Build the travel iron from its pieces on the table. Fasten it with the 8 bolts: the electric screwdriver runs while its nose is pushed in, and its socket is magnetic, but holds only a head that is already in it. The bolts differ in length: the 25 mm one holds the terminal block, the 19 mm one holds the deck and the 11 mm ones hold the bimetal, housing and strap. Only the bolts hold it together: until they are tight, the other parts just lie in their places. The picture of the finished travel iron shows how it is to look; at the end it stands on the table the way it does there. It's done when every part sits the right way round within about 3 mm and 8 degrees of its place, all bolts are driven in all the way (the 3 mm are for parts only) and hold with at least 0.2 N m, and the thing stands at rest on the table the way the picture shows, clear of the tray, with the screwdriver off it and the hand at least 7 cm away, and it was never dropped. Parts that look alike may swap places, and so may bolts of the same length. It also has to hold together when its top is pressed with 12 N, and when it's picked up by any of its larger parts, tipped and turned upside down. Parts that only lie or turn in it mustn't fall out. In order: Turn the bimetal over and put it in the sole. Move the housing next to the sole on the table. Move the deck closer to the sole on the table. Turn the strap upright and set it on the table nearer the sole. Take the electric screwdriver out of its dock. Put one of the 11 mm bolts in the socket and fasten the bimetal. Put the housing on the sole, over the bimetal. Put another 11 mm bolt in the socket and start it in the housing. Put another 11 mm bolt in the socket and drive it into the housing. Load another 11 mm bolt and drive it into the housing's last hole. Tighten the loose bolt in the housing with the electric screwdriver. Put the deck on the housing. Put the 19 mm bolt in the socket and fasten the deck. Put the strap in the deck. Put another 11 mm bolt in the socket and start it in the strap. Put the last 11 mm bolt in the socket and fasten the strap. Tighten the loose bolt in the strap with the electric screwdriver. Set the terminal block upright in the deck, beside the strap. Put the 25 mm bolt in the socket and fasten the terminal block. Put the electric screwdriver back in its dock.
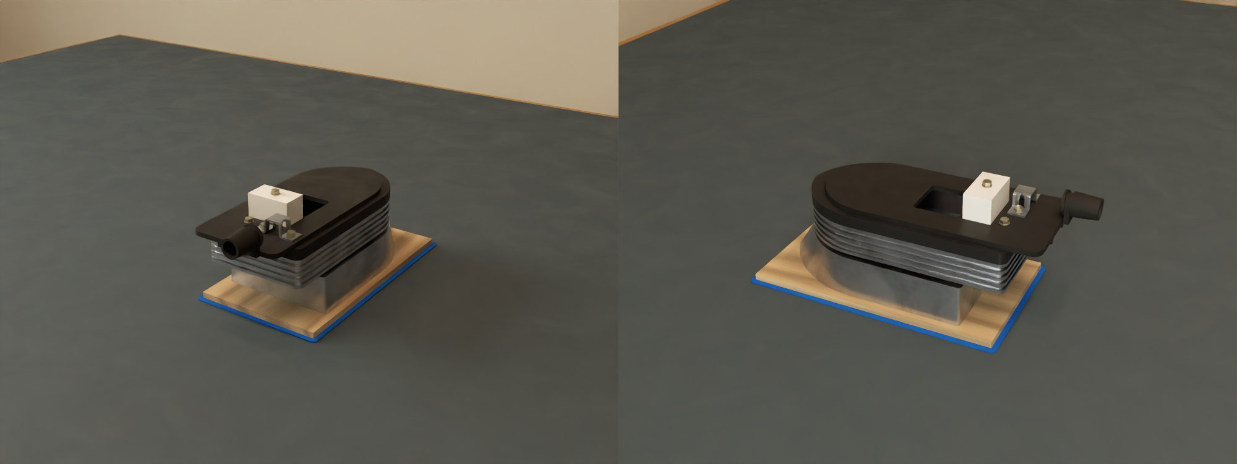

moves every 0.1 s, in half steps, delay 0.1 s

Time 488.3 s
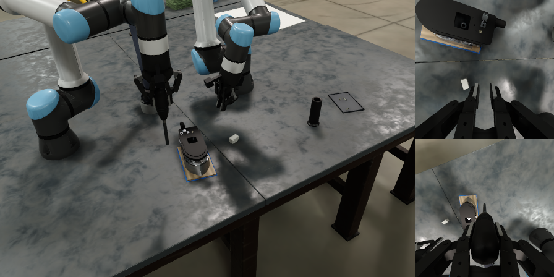C538 R463634470498600499401498483035 L507680532475597502452486587020

R572488561500538500500 L597512544515484489500
R571488557500538500500 L595516542515484489500
R573486559500540498500 L593516543515484489500
R572486561502540498500 L591514543515484489500
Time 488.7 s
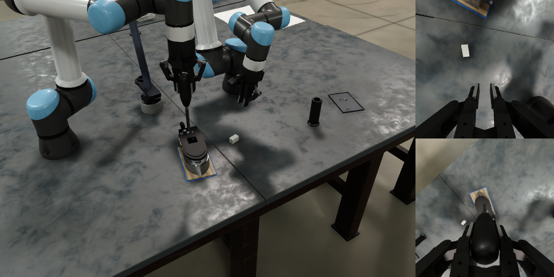C538 R480632484498600499401498513035 L527682541479597509441480578020

R572486563502538498500 L593514543515484489500
R570486561500536500500 L597514544515482489500
R564486555500534500500 L601512545515482487500
R553488547500528498500 L599512543513484487500
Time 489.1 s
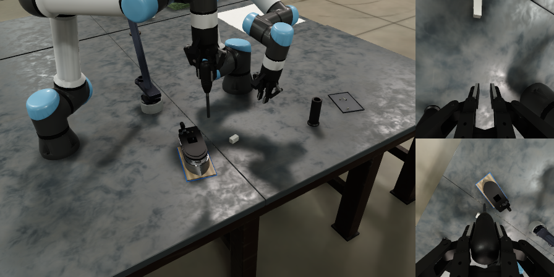C538 R497628499498600500410498544035 L550685552485597517428477566020

R543490536500522498500 L600512541513484487500
R527492525500514500500 L594512537513484487500
R514496511502508500500 L594514537513484487500
L594516537511484486500
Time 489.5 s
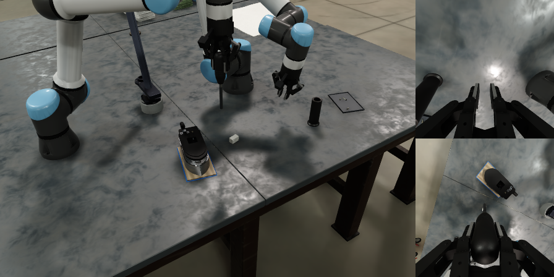C538 R505627506498600500418499557035 L569688560490597524420478555020

R500500498 L594516539511484486500
L595514542511484486500
R500498500 L595512542512484484500
L593510541512484484500
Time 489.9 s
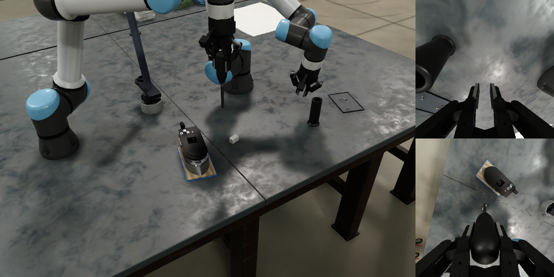C538 R506627507499600501418498558035 L590691568494595531412481543020

L598512540512484484500
L600514541510484484480
L598514540510486484500
L596512540510486484500
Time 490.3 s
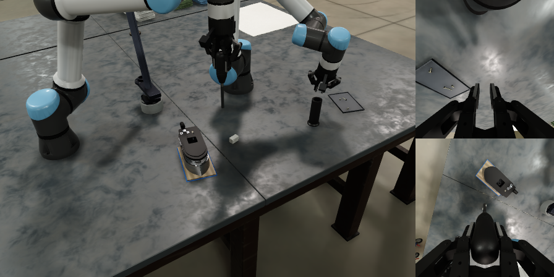C538 R506627507499600501418499558035 L613694578501592538405489529000

L593510541510486484500
L587514542509486486508
L567528531507488487500
L543540520504494491500
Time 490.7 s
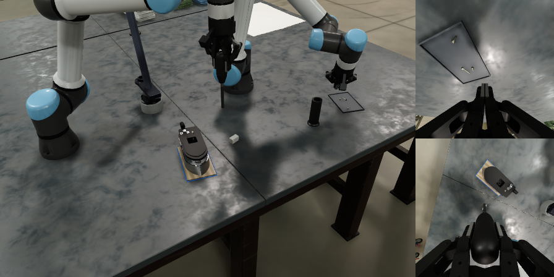C538 R506627507499600501418499558035 L632696587505589544402497517000

L520542511503498495500
L503536505
L498522502
hold
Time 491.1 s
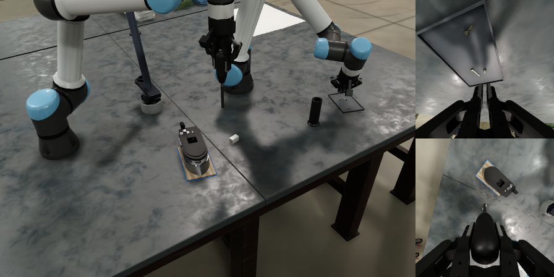C538 R506627507499600501418498558035 L636704589506589546401499515006

hold
hold
hold
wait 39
L502508500500502500500
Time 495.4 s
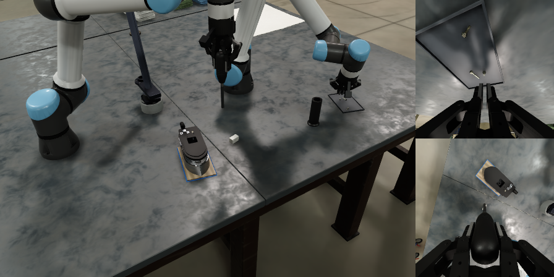C538 R506627507498600501418498558035 L636705589507588546401499516006

L502518500500506500500
L500520502500506500500
L500514502
L500510500
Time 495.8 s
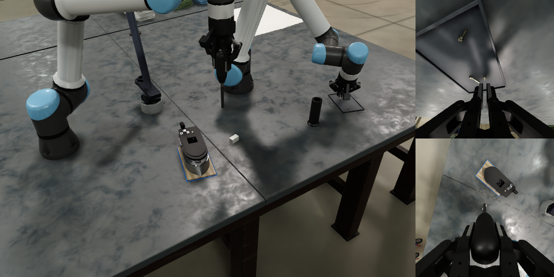C538 R506627507498600501418498558035 L636708589508588546402499519006

L500510500
L500508500489502502500
L498504498477500503500
L501500496472500504500
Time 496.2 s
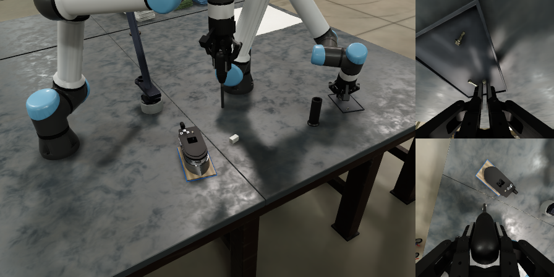C538 R506627507498600501418498558035 L636710589507592539402500519006

L501500496474500505500
L499500496479500503500
L499500496483500502500
L499500494489500502500
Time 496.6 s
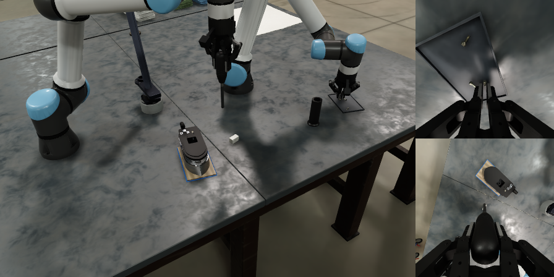C538 R506627507498600501418498558035 L636710588505597523402500519006

L501500494493500503500
L499502496485500503500
L498502498474500505500
L500502498472500506500
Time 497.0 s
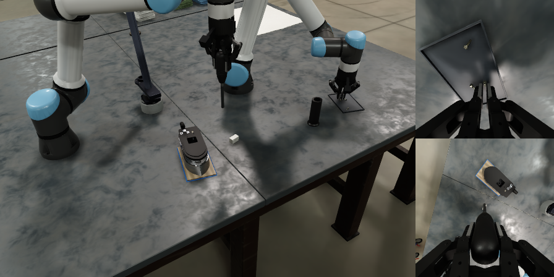C538 R506627507498600501418498558035 L635710587503599514402500519006

L500502500476500505500
L500504502485500503500
L500506502
hold
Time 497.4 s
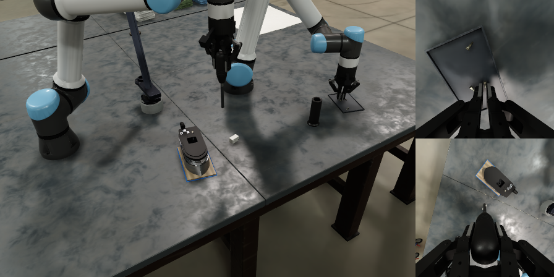C538 R506627507499600501418498558035 L636711587500600500402500519006

hold
L500504500500500500495
hold
hold
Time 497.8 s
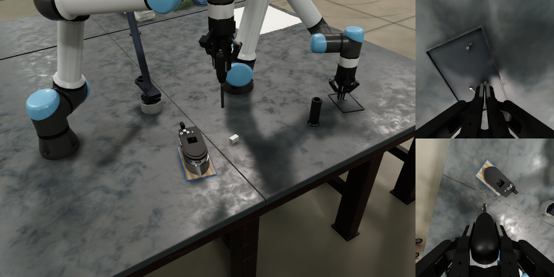C538 R506627507498600501418498558035 L636711587500600500402500519002

hold
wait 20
L500502502
L500486502
L500466502
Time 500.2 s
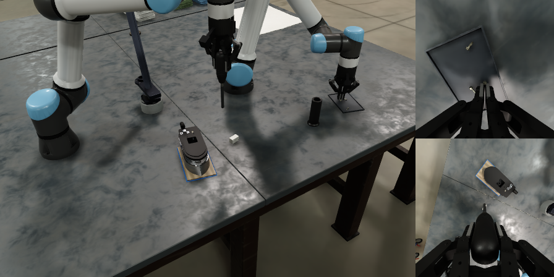C538 R506627507498600501418498558035 L635711587500600500402500519002

L497442497500502502500
L490430490501504506500
L478420481502508509500
L463412471501514515500
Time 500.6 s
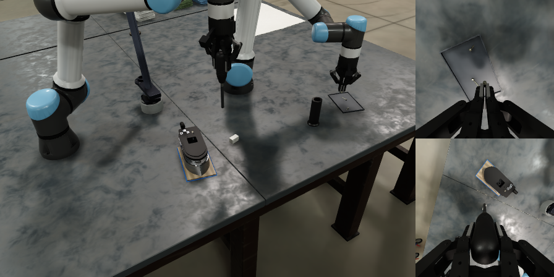C538 R506627507498600501418498558035 L634698586498600500402498521002

L451416464500518518500
L441424462499520522500
L432438456498524526500
L423450448498526528500
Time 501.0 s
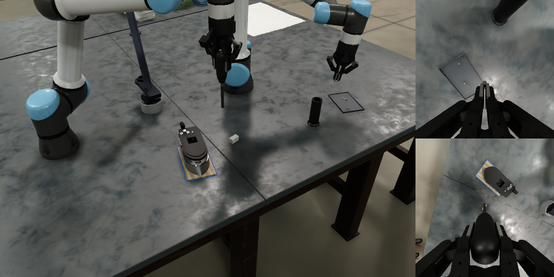C538 R506627507498600500418498558035 L623681578486599501407486535002

L417466442495528532500
L417482440493530533500
L415490438492530535500
L414494438490528535500
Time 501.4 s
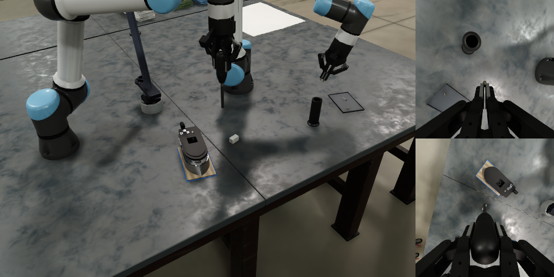C538 R506627507498600500418498558035 L605674566465594503422469555002

L413496440488528534500
L413498440486528534500
L411498439484526533500
L409502441482524533500
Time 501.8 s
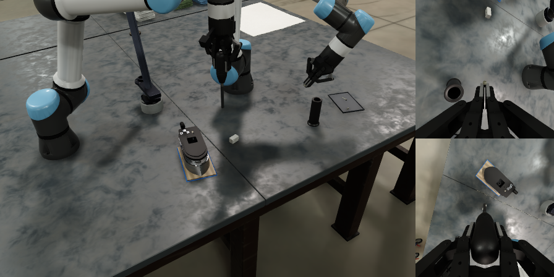C538 R506627507498600500418498558035 L586673552444583505445459572002

L409502441482522533500
L409504441480522534500
L413502442478522534500
L413502442478520534500
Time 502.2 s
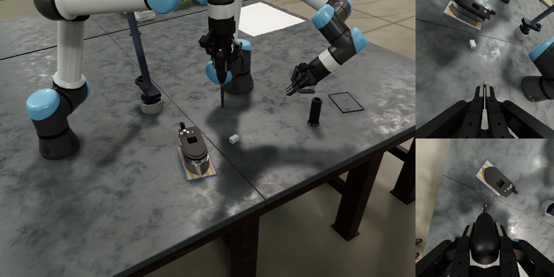C538 R506627507498600500418498558035 L563673538425566507472460587002

L410500443478518534500
L411500447476516534500
L412500445474514535500
L412502444474512535500
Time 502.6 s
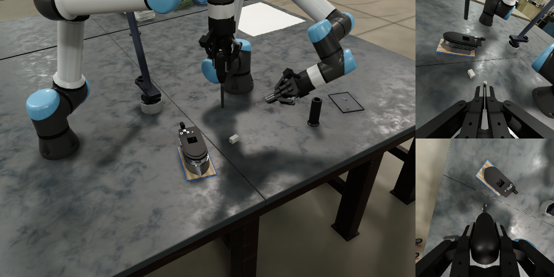C538 R506627507498600500418498558035 L546673527414550508491470595002

L413514442474512533500
R500500500 L417530442475510531500
R500510500 L422546446477506532500
R500524500 L431554450479504528500
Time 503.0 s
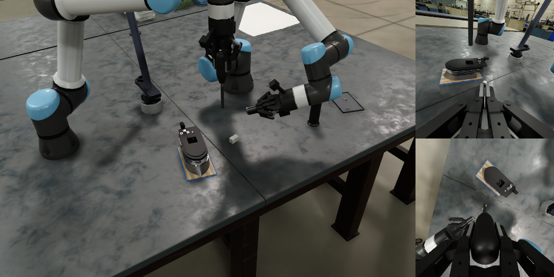C538 R506627507499600500418499558035 L528677515405530509505488599002

R500534500 L435550463483502521500
R500536500 L439536480489500514500
R500534500 L446518492
R502532500 L459506499498500502500
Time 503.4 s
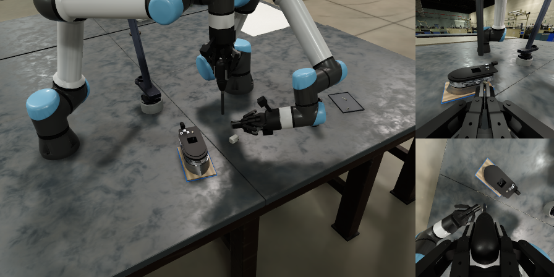C538 R506635507498600501418498558035 L514686508402517508508499600002

R500530500 L475502501
R500526500
R500514498
R500504500
